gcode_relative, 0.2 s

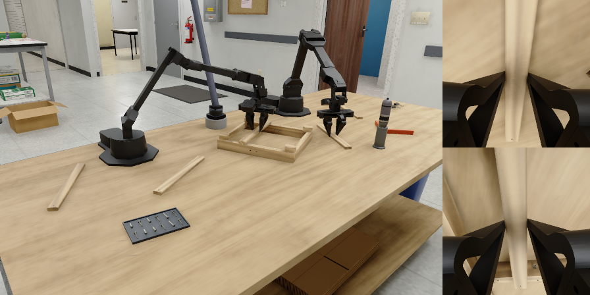R 262 4 53, 1 0 -100, 92 39 1, 28. L 432 303 13, 0 0 -100, -53 -85 0, 28. Camera 1199 -961 512, -71 59 -37, 64 77 0

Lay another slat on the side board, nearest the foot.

T1 G91 G1 X-0.1 Y-0.4 Z-4.7 A-0.4 B0.2 C0.0 S43.1
T2 G91 G1 X0.0 Y0.0 Z0.0 A0.0 B0.0 C0.0 S18.2
